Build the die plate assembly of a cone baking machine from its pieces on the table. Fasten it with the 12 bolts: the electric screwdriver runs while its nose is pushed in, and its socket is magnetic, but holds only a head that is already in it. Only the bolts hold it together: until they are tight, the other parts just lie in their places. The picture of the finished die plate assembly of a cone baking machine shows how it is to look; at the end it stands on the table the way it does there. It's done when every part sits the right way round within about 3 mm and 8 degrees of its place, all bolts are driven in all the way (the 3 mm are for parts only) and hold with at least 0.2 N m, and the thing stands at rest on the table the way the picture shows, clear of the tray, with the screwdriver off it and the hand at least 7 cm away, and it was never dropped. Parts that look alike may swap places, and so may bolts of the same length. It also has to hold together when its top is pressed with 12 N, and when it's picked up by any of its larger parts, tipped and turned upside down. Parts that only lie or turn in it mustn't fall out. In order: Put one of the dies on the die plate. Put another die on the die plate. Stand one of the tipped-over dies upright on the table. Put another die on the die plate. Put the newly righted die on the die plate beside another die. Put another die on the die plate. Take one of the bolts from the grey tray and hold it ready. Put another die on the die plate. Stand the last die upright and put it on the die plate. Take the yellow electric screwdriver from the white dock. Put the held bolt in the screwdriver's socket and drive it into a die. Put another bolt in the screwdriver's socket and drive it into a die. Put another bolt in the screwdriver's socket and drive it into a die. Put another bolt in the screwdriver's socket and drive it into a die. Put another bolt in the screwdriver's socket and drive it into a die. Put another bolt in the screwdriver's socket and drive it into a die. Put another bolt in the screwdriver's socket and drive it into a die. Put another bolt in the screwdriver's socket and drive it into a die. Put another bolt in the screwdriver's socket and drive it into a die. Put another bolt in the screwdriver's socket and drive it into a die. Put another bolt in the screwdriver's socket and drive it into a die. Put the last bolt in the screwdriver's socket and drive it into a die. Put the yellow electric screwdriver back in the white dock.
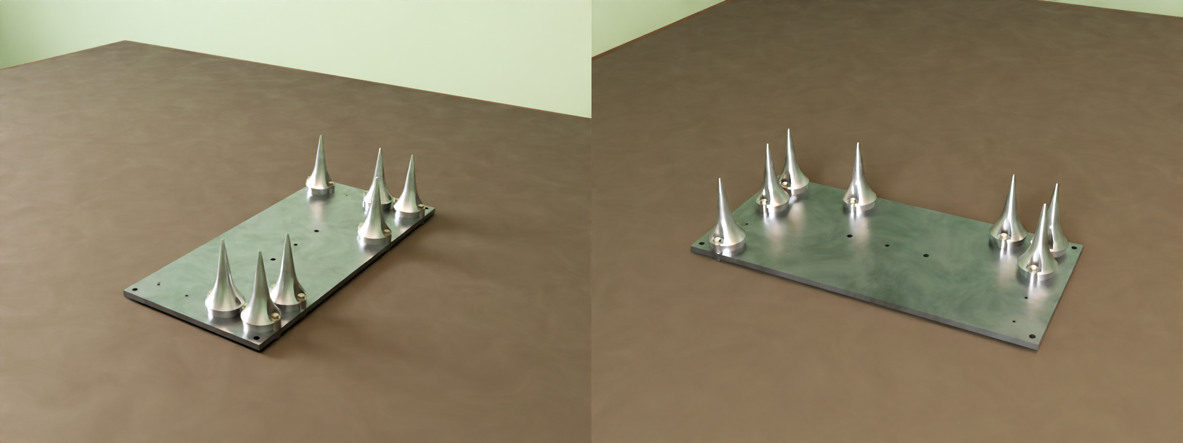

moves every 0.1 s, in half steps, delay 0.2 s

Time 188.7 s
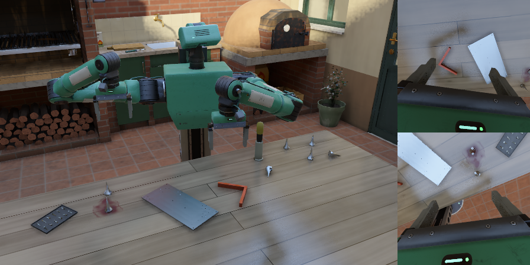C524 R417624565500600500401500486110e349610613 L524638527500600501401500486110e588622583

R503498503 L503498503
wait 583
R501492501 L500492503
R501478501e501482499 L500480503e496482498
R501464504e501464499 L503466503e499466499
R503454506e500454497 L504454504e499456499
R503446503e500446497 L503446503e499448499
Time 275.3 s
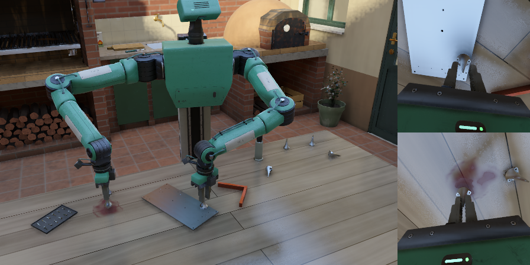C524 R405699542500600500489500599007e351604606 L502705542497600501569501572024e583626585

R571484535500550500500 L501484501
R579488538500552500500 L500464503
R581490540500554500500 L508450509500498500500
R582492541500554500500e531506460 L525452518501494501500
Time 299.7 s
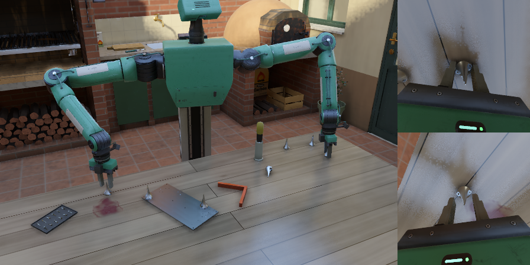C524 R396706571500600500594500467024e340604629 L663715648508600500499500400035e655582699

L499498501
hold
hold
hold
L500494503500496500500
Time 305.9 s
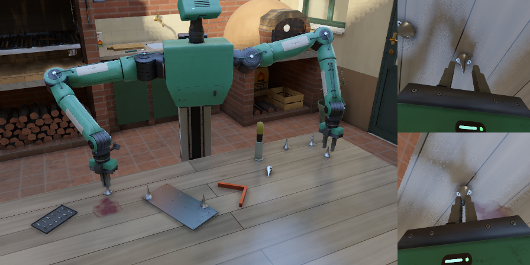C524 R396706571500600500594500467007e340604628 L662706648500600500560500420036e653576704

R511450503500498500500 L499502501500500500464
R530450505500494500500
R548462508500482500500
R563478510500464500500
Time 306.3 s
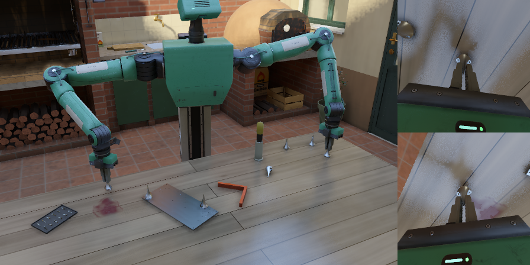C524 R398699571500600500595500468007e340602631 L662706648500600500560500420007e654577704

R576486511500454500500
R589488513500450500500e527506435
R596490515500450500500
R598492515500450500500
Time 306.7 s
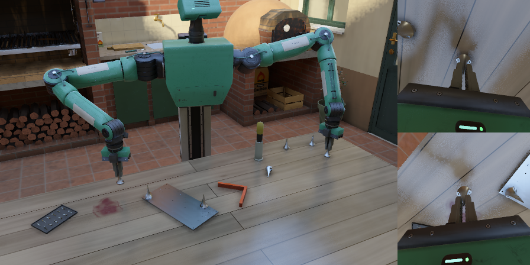C524 R413694573500600500600500496007e342604624 L662706648500600501560501420007e654577704

R600494517500452500500e551512414
R598496515499452499500
R596494515500450500500
R593496518500450500500
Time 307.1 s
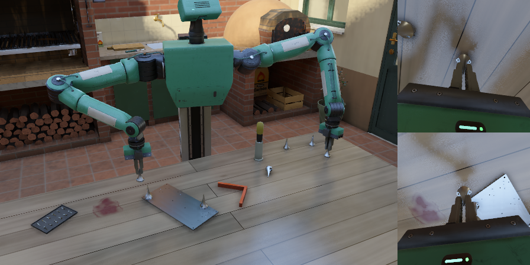C524 R435693576499600500594501533007e351606606 L662706648500600501560501420007e653577704

R586498516500452500500e569508428
R573504511500458500500
R555518506500470500500
R535536506
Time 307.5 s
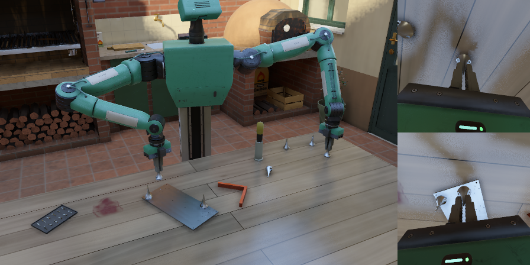C524 R455692579499600500575501566007e366609589 L662706648500600501560501420007e653577704

R517540503500498497500
R504534502e512516495
R499522501
hold
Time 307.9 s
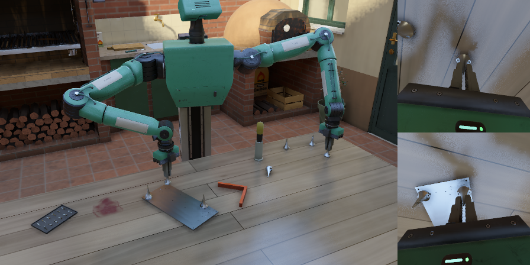C524 R462700580499600500569500572007e375614582 L662706648500600501560501420007e653577704

hold
hold
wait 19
R499500501501500501500
R499504501503500503500
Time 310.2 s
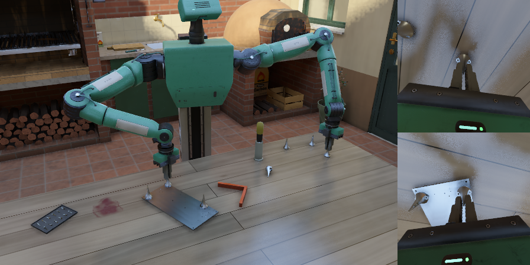C524 R462702580500600500569500572007e376615582 L662706648500600500560500420007e653577704

R499506501503500503500
hold
R496502501
R496502501
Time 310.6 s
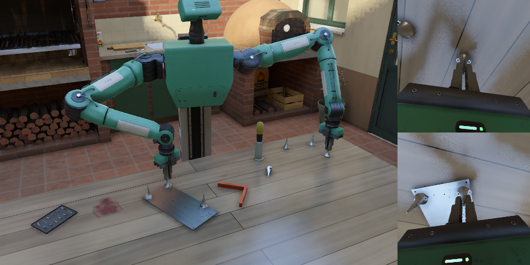C524 R462703580498600502569500572007e377615581 L662706648500600500560500420007e653577704

R499502501
R500502500
R499502501
R497502503
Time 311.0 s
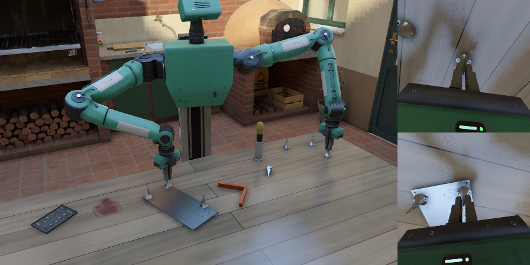C524 R462704579498600502569500572007e377615581 L662706648500600500560500420007e653577704

R497504503
hold
hold
hold
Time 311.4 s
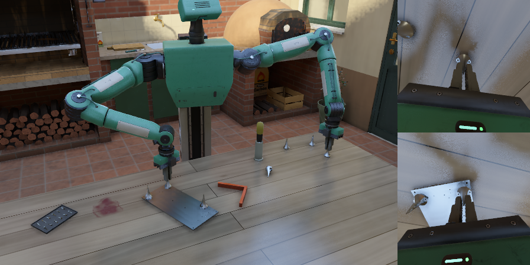C524 R462704579498600501569501572007e377616581 L662706648500600500560500420007e653577704

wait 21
R499504501500500500517 L499496501
L499476501
R499502501 L496452498
L481444488500502500500
R496496501 L460454474500506500500
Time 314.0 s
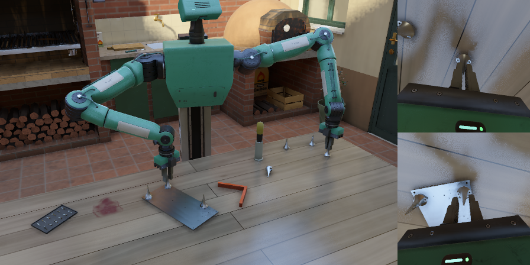C524 R462705579497600502569501572024e377616581 L662705649500600501560501420007e653576705

R496494501 L441470457500514500500
R499490501 L427484445500522500500
R500476503 L420494440499524501500
R500456503 L417498440499522501500
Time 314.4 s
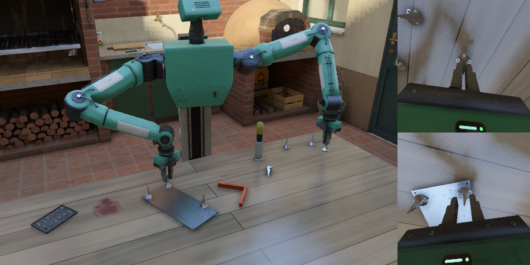C524 R462704580498600502569501572024e376615581 L653695641500600501553501415007e652574705

R493434501 L415496440500522500500
R482422498e477452510 L412496440499522499500
R461424496 L412494440497522500500
R441432492 L413494441500522500500
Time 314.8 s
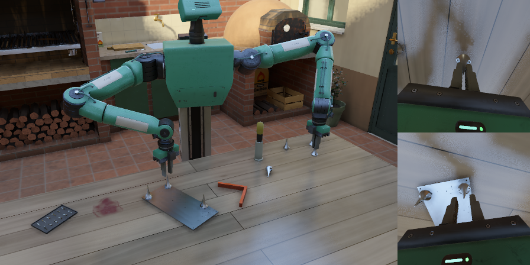C524 R462695579498600501569501572024e374611582 L637695629500600501540501408007e655582700

R425444490 L416494442500522500500
R415454491 L415496440500522500500
R413460491499500499500 L417496440500522500500
R410460491 L416496439500522500500e493586419
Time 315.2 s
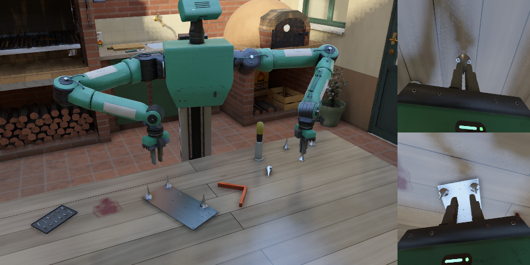C524 R450680578498600501569501572024e362602592 L618694616500600500523500403007e658598689

R411458489 L416496442499522501500
R414458487500500500500 L415496440499522501500
R416458485 L415498440500522500500
R414458490500500500500 L418496437499522499500e464568400
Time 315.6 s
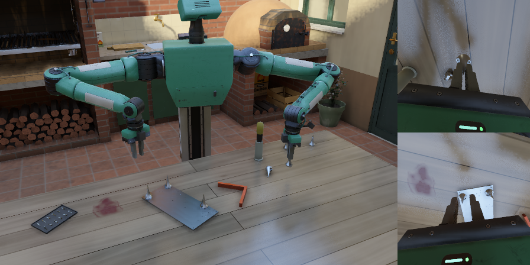C524 R431671575499600501569500572024e348598612 L600693603500600500507500400007e657617673

R417460493 L418498437499522499500
R422462493500500500500 L417498440500522500500
R440468491 L416496439500522500500
R458480493500500500500 L418496437499522501500
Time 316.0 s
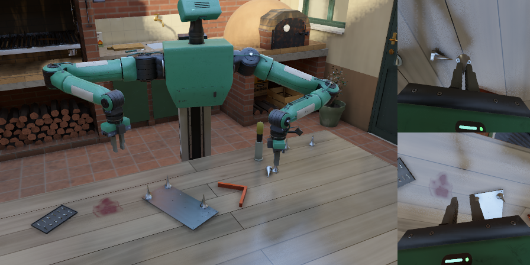C524 R412662573500600500569500572024e340597630 L581693589501600500490500401007e649632652

R479488495 L420494437499520501500e440526411
R494494500 L422494442500520500500
L422494442500522500500
L422496439499522501500
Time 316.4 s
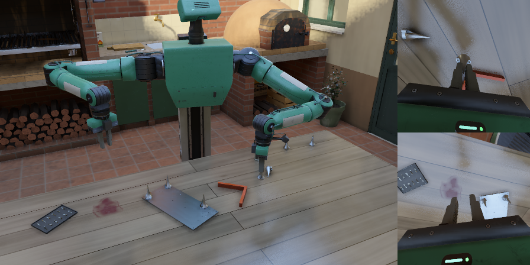C524 R402657571500600500569499572024e337598638 L562693575500600500473500404007e636641631

L419496439499522501500
L416498442500522500500e422500425
L417496440497522500500
L419494439499522501500
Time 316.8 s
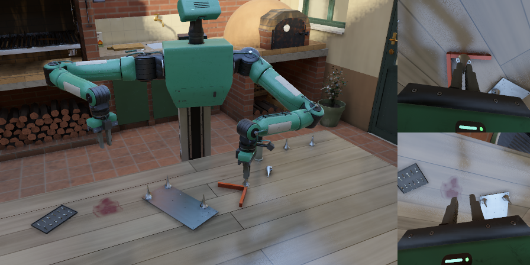C524 R402657571500600500569500572024e337598638 L542692559501600501455501410007e616644610

L419494439499522501500
L419496439499522501500
L422502442499522501500
L427508448497522500500e417484457
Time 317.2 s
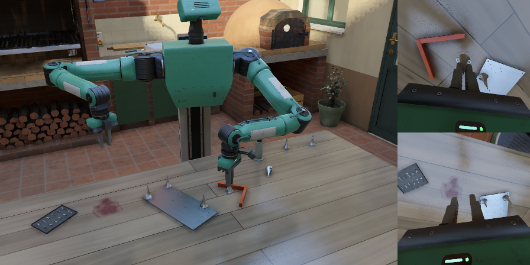C524 R402657571500600500569500572024e337598638 L526692547501600501443501418007e602643600

L449524463497516500500
L471538478
L490542493
L500532500
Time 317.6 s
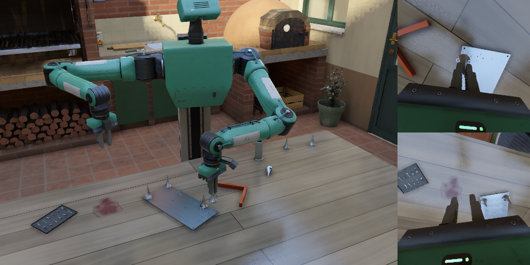C524 R402657571500600500569500572024e337598638 L510694536501600500431501428007e585641592

L503516503
hold
hold
hold
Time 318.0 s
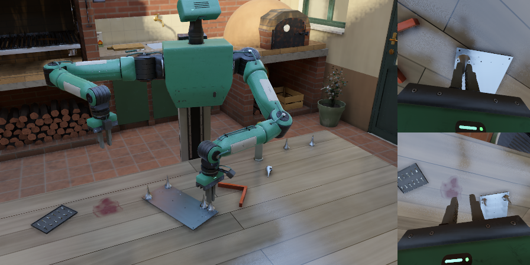C524 R402657571500600500569500572024e337598638 L508702535501600500431500428007e582644592

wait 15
L501502504
L501506507
hold
L503500503
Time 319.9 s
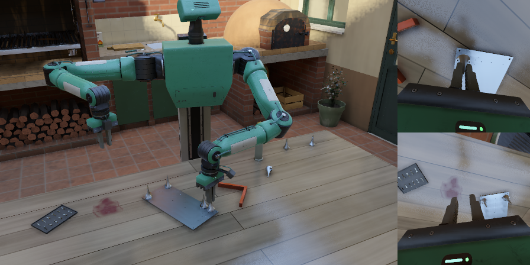C524 R402657571500600500569500572024e337598638 L508702535501600500431500428007e582644592

L503502503
hold
L503502503
hold
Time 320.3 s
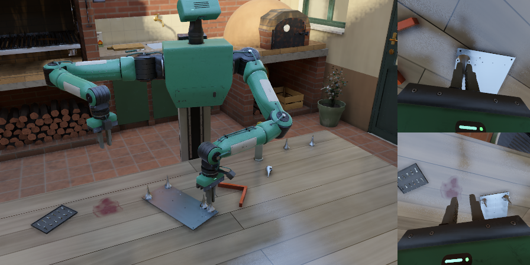C524 R402657571500600500569500572024e337598638 L509703535501600500431500428007e582645593

L501502504
L501502501
L501500501501500499500
hold
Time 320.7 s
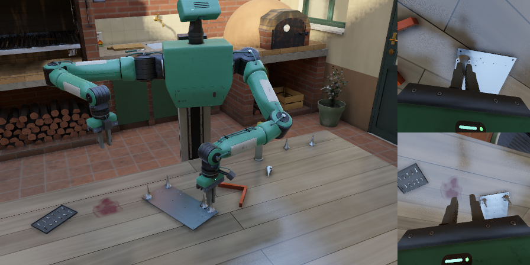C524 R402657571500600500569500572024e337598638 L509704536500600500431500428007e582645593

hold
hold
hold
hold
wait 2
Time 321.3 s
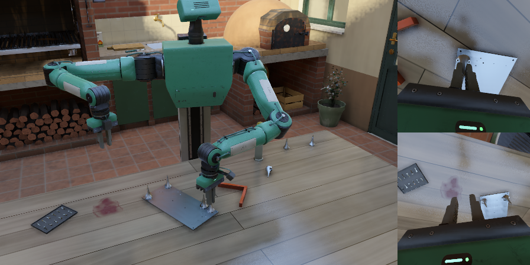C524 R402657571500600500569500572024e337598638 L508704536501600500431501428007e582645593

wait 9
L503500503500500500517
hold
hold
L501496501
hold
hold
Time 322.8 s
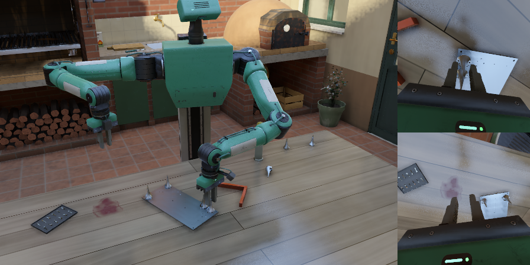C524 R402657571500600500569500572024e337598638 L509705536501600500431501428024e582645593

L500496503
L500494503
L501492501
L501480501
